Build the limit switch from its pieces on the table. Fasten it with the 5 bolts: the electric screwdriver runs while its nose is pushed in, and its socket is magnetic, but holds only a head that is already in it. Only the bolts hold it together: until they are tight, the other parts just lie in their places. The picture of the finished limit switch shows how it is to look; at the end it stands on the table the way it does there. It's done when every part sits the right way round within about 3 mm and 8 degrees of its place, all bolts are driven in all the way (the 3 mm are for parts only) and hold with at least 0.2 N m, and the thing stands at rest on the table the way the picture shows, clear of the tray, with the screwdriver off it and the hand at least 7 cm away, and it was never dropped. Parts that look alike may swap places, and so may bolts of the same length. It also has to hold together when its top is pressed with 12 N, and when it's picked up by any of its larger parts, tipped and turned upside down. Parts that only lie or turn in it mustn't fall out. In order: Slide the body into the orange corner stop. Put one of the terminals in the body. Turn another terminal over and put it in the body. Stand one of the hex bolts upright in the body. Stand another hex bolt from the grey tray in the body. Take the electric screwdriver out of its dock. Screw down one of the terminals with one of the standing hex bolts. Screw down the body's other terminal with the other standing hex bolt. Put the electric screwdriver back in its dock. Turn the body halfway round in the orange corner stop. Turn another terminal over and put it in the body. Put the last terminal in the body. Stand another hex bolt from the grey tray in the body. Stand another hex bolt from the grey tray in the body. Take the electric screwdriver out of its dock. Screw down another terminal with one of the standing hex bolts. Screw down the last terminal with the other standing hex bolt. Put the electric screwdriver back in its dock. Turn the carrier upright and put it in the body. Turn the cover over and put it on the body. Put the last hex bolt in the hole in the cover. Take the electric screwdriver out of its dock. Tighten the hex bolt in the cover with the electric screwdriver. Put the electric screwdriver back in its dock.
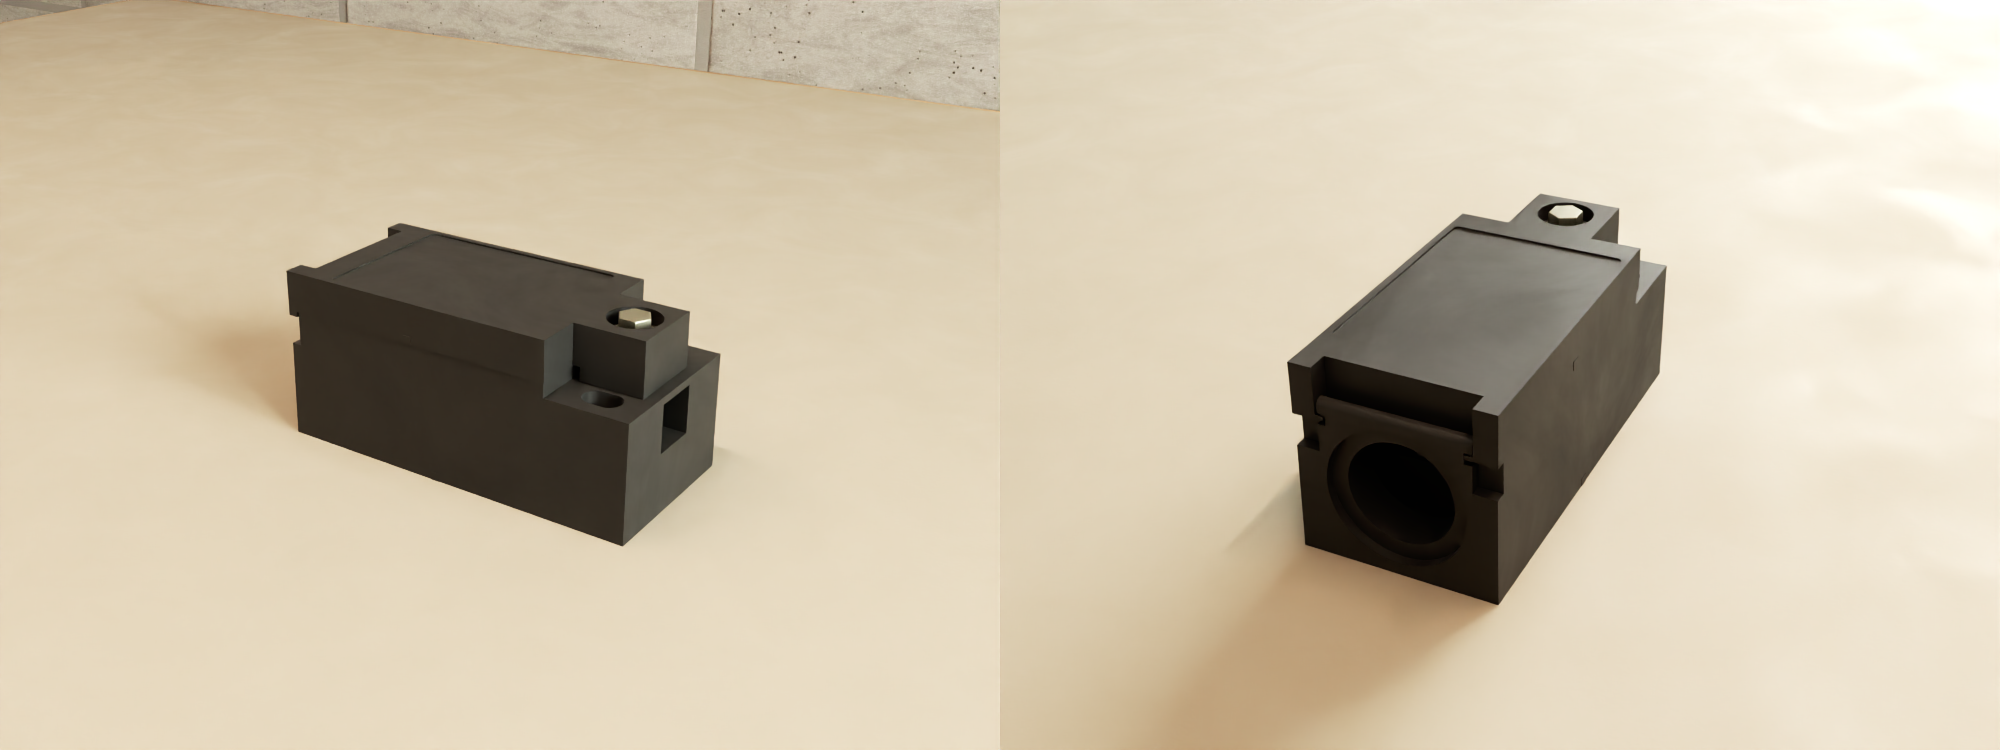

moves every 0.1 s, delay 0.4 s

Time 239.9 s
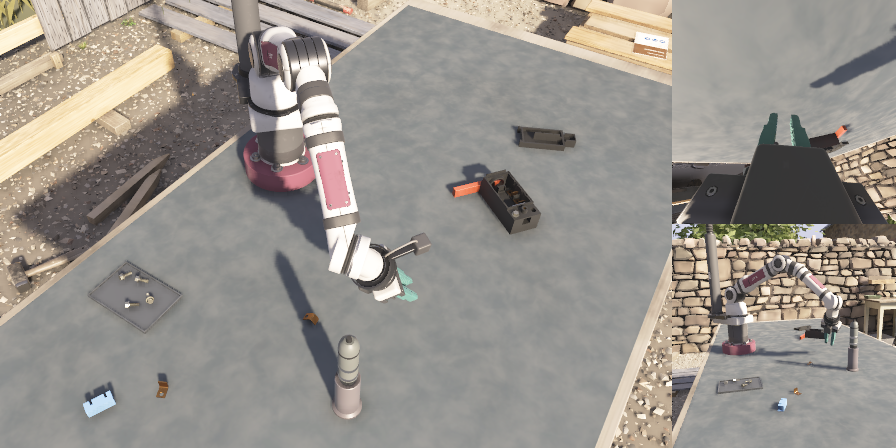C547 R535706403543583535479471593018

R443500486496517513500
R443501490496517512500
R444501492497517512500
R443500494497517512500
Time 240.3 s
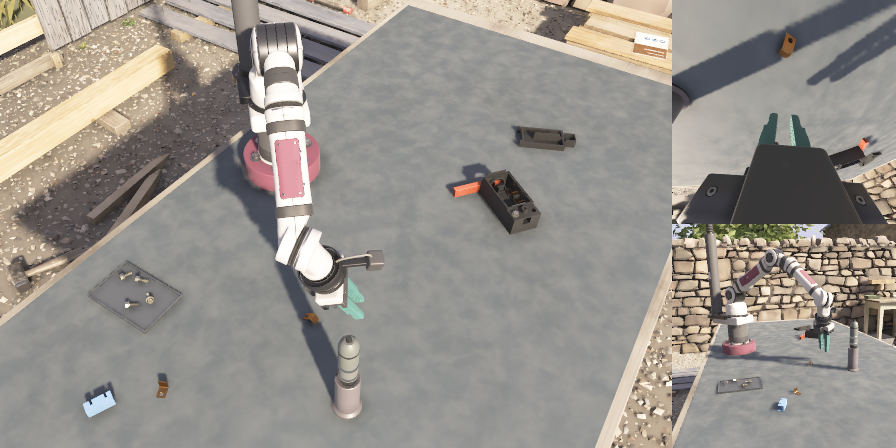C547 R512707395535591522506474596018

R442501497497517512500
R441501500497517511500
R441501504497517511500
R443500507497517511500
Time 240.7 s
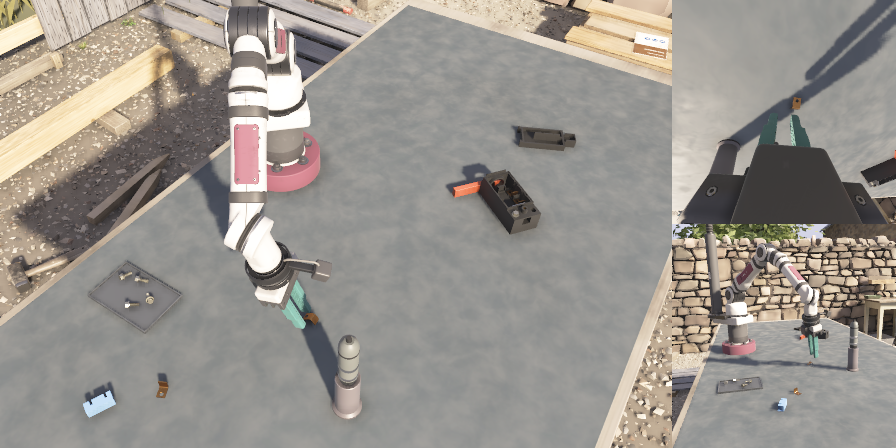C547 R488707390524597510534482592018

R443500510497518510500
R443499513497518510500
R444500517497518510500
R445501520497518509500
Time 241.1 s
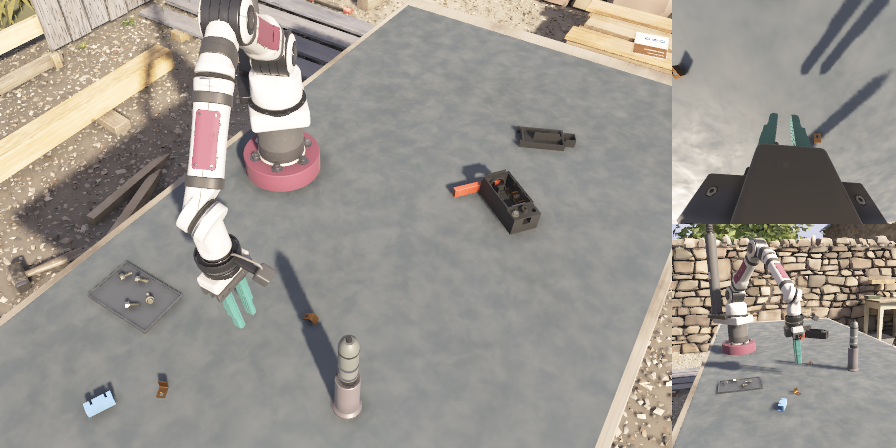C547 R464707391511599501558493581018

R449502522497517508500
R455502522497515507500
R465503519498512506500
R477502514499509504500
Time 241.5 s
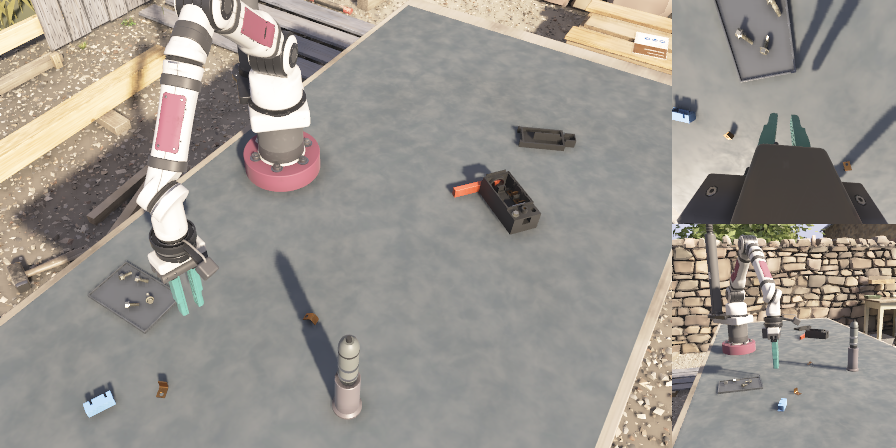C547 R440707397498600495577505563018

R487501509500505503500
R494501504
R499501501501501501500
R500500500
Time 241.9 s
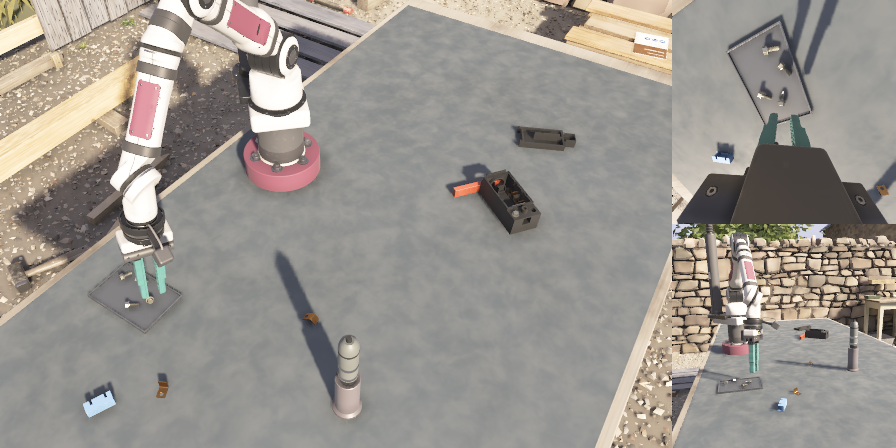C547 R423708406489599492588513546018

hold
hold
hold
hold
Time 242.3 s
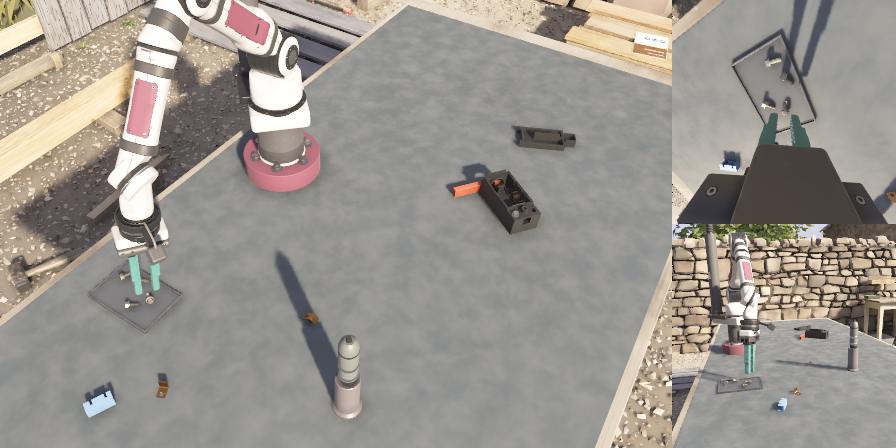C547 R421708407487599493589515543018

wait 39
R500501500
R500508499
R499520497500501500500
R499527496500501499500
R500519497
R500508499
hold
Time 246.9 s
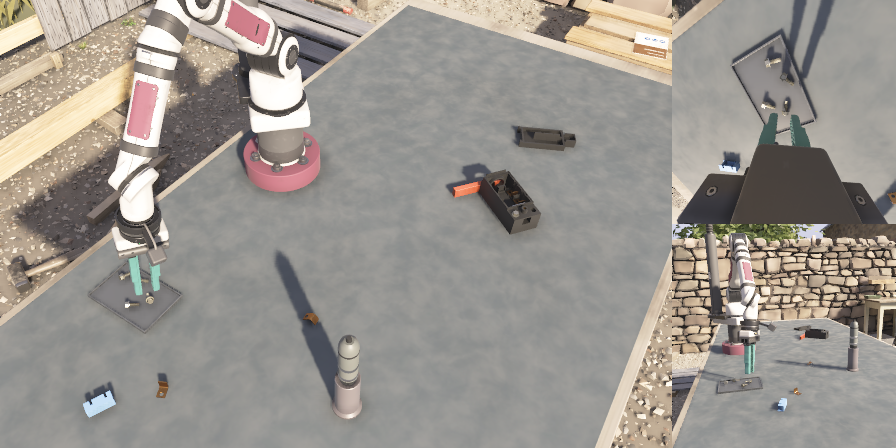C547 R421709407487599493589515543018

hold
hold
hold
hold
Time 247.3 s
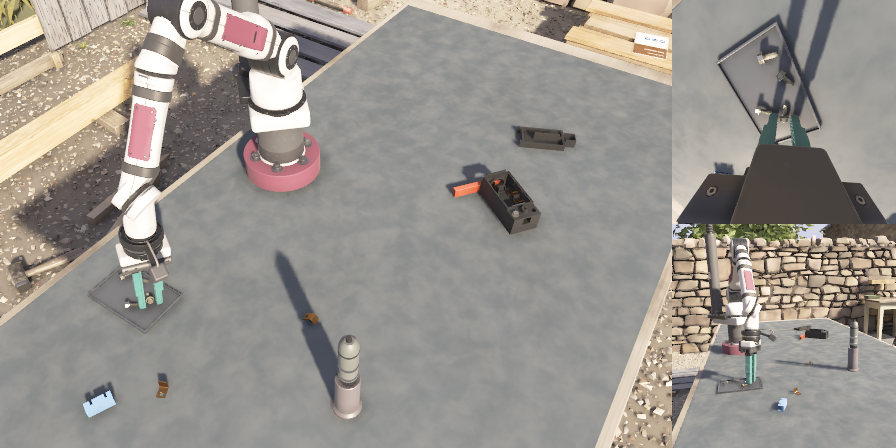C547 R421717406488599494590514542018

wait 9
R500500500500501500482
hold
hold
hold
hold
R500497500
R501494499500499500500
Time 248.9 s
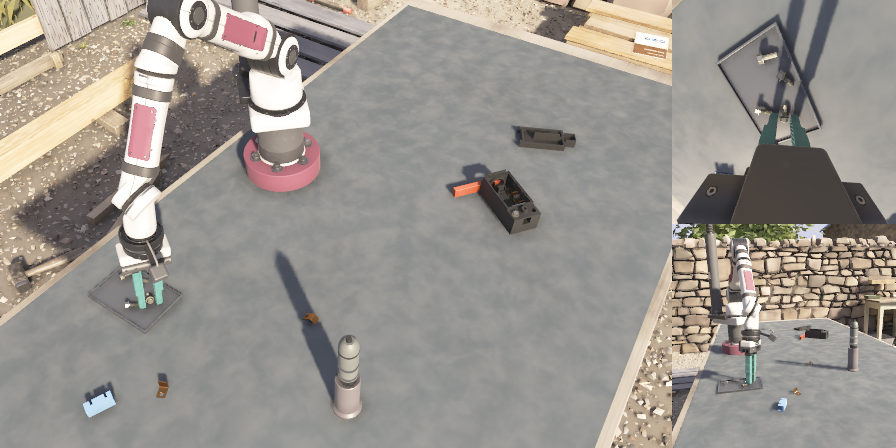C547 R421717406488599494590514542014

R506491494499498499500
R512489488499496498500
R521489482499493497500
R531491478499491495500
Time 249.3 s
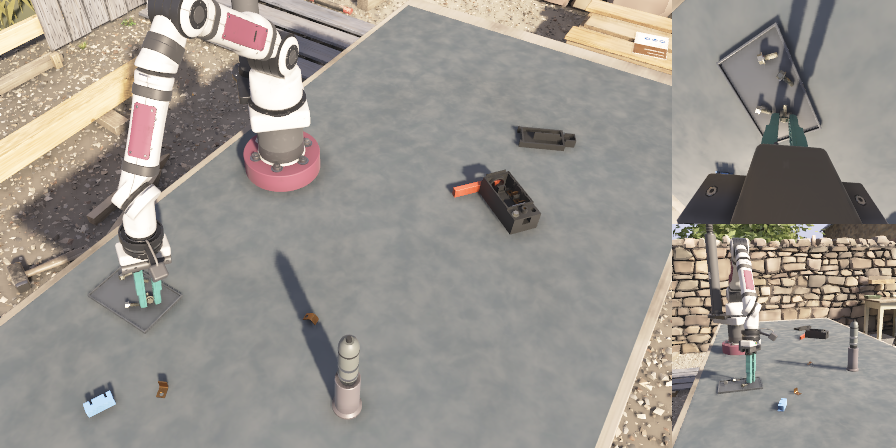C547 R421716406488599494590514542014

R541495476499489493500
R547499474499487492500
R550501477499486491500
R553501480499486491500
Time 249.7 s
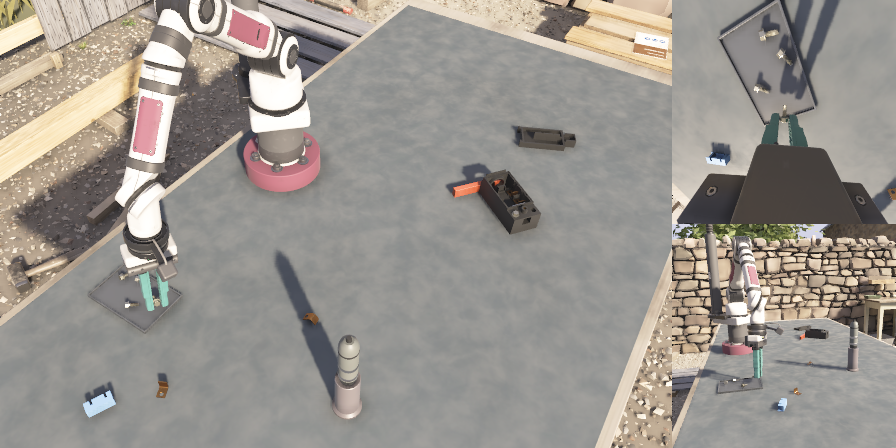C547 R427712400491599492587512548014

R555499484499486490500
R555499488500486490500
R556499491500486489500
R557500493499486489500
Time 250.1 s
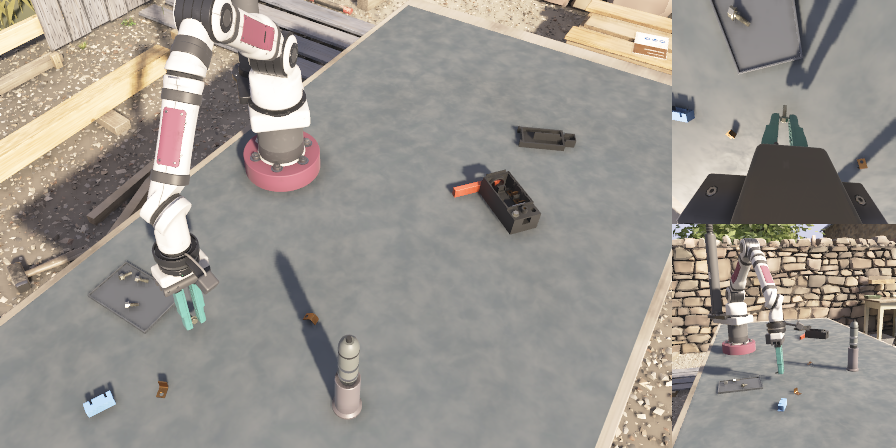C547 R447711390503600491577504564014

R558499495499486489500
R559499498499486489500
R558497501500486489500
R557496503500487488500
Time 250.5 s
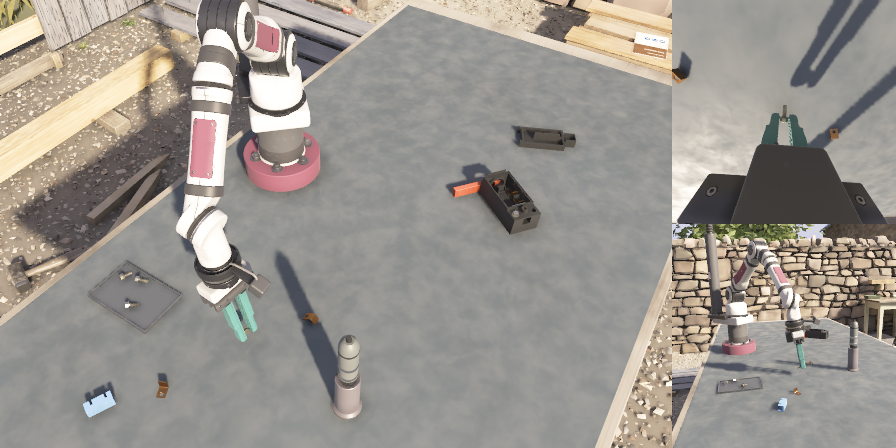C547 R470711385517598493562495578014

R558496506500487488500
R558497508499487488500
R557497511499487488500
R556497514500487488500
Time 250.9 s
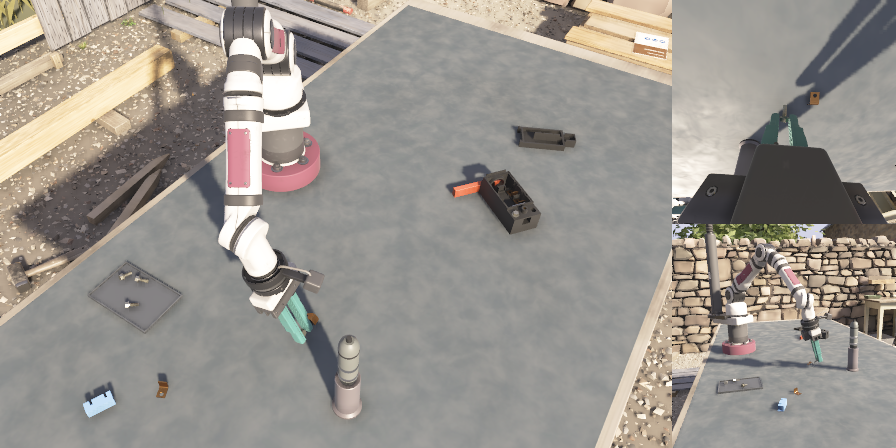C547 R495710385532595498544487589014

R555496516500487487500
R554495518500487487500
R552496521500488487500
R550496524500488487500
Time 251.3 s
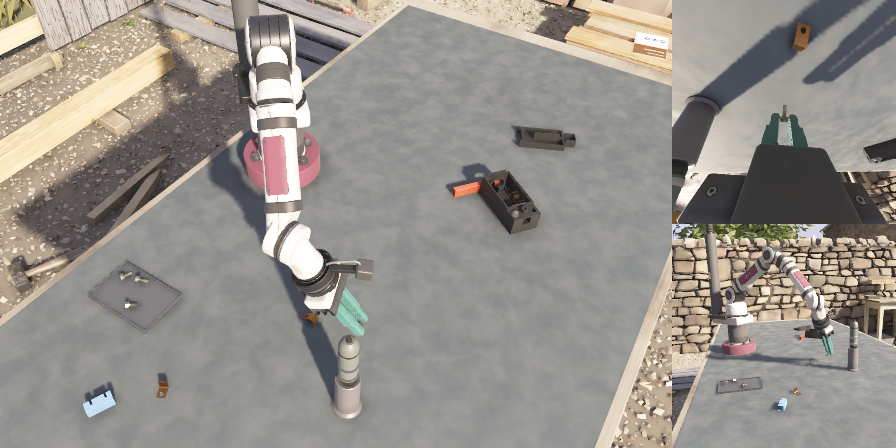C547 R519709389546589504524483596014

R549495527500489487500
R549494529501489487500
R548494531501489486500
R547494532501489486500
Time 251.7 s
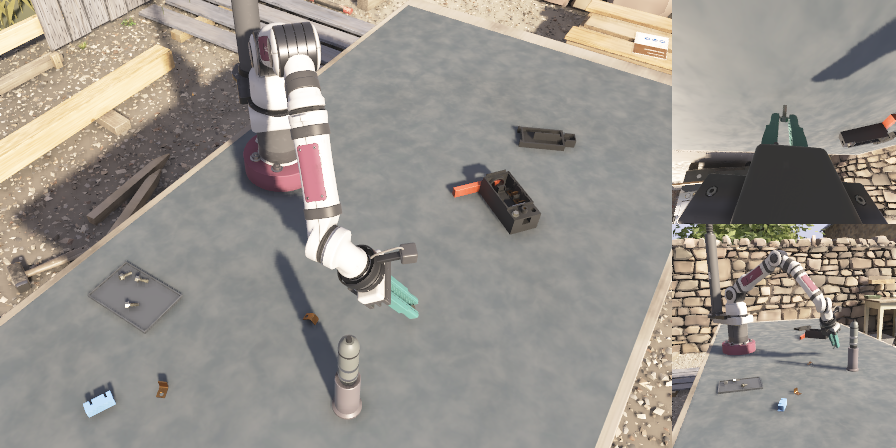C547 R541707397559580514503480598014

R546493534501490486500
R544491535501491486500
R543491537500491486500
R541493539501491486500
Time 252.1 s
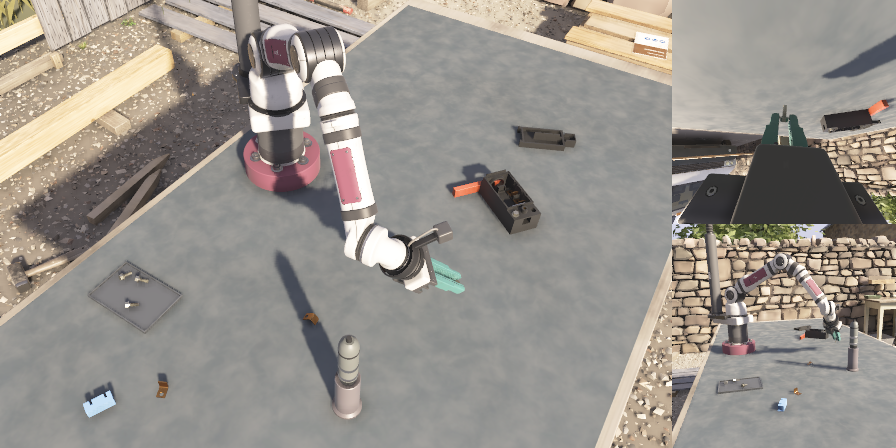C547 R562705409569568525483482597014

R540494540501492485500
R539494541501493485500
R536495543501494486500
R532496544501495486500
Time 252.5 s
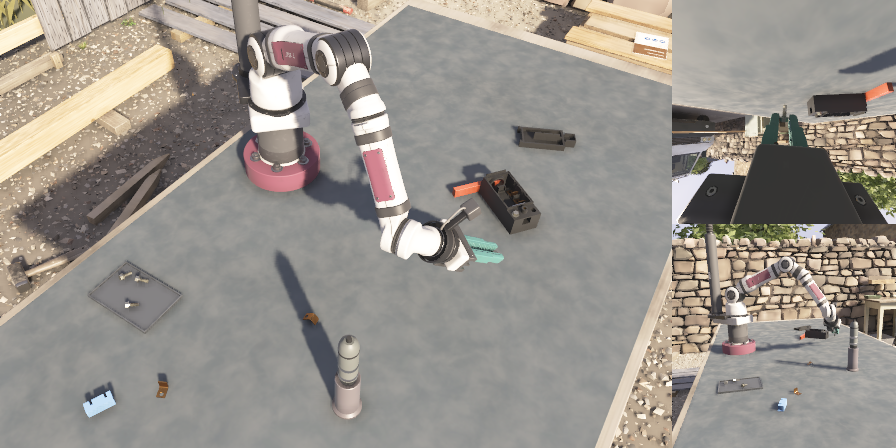C547 R581701424576554536466486593014

R526499540501496487500
R521501533501497489500
R514502525501498493500
R509502516500499496500
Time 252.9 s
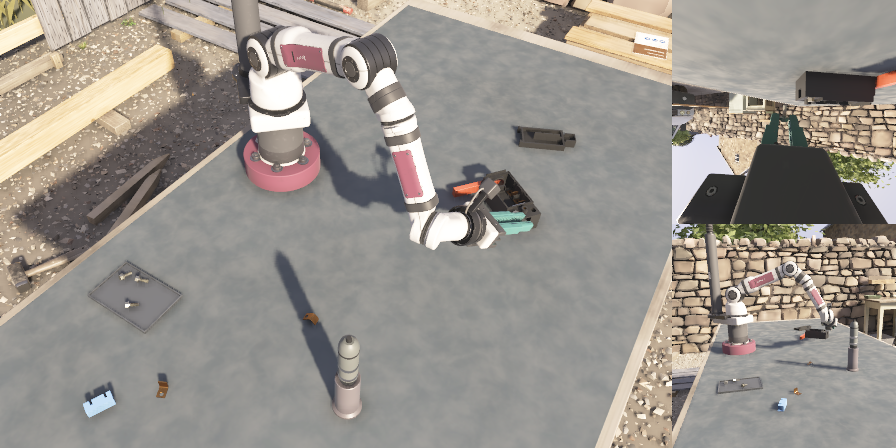C547 R595699439581539543456492589014

R504502508
hold
hold
R500500500
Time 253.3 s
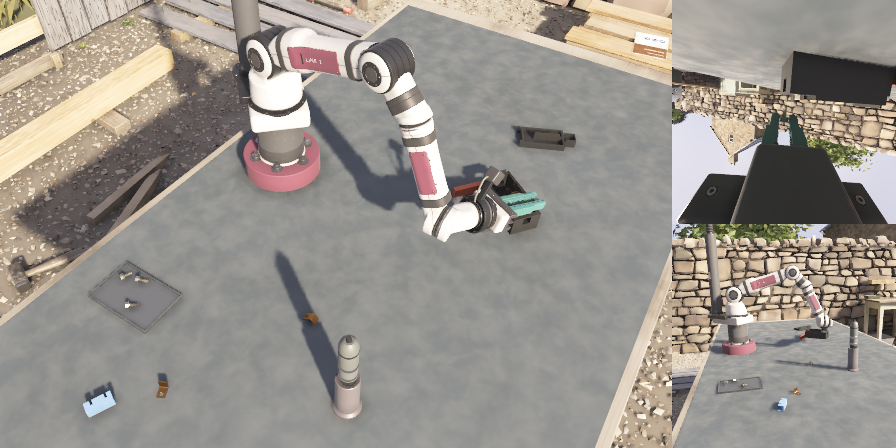C547 R605699454584526548451499587014

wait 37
R500502500501500499500
R501505501
R501507502500500499500
R500505502
R500502501
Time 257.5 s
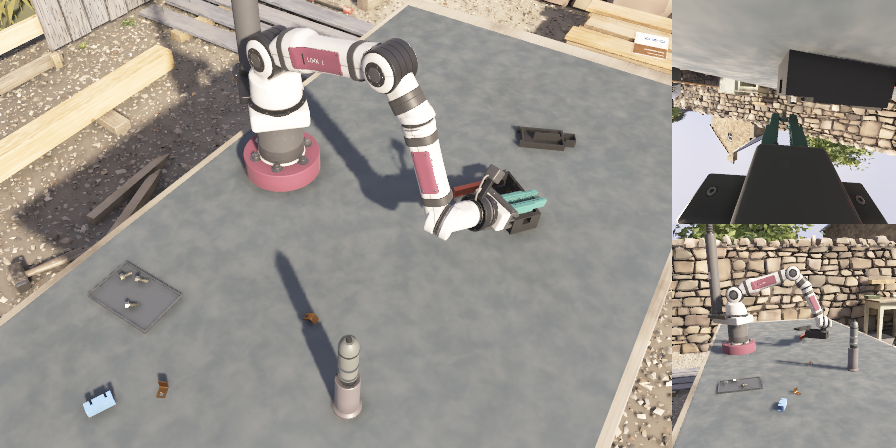C547 R606700456584525548451499587014

hold
hold
hold
hold
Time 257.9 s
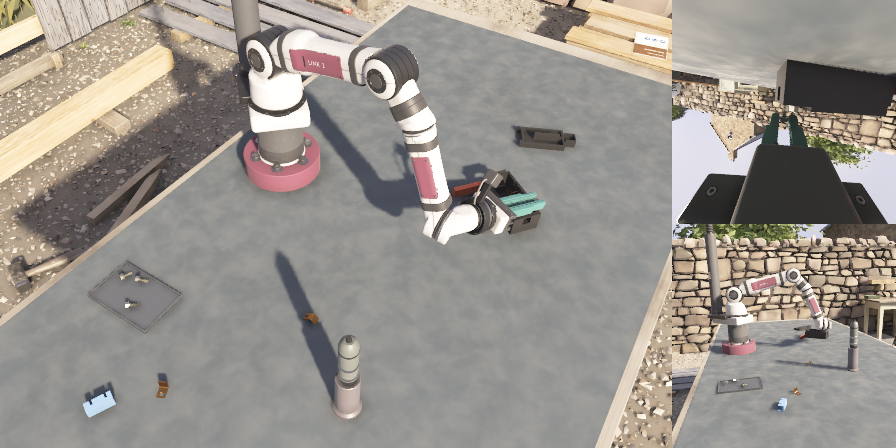C547 R606702456584524548451499587014

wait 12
R500502500
R500503500
R500503500
R500502500
R500503500
R500503500
R500503500
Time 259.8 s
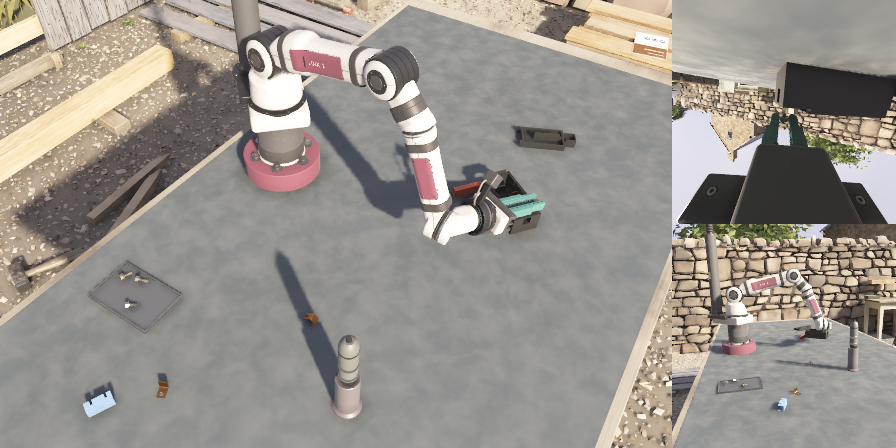C547 R606703456584524548451499587014

R500502500
hold
hold
hold
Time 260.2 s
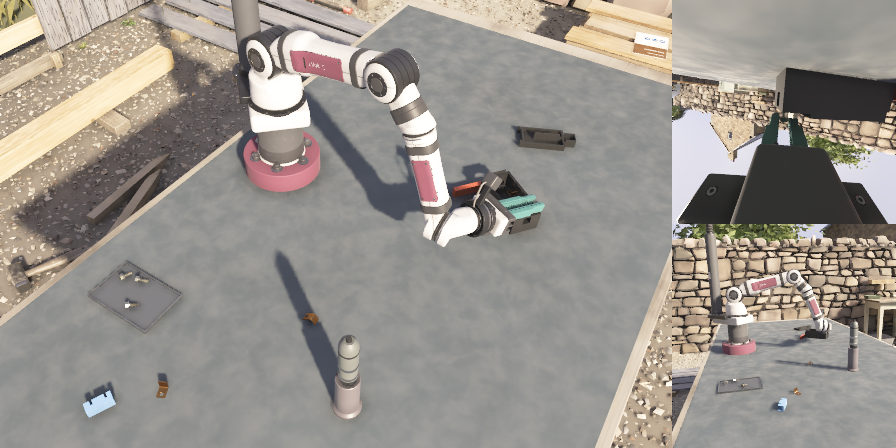C547 R606704456584524548451499587014

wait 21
R500500500500500500514
R500500500500500500505
hold
hold
R499500499
R497497498
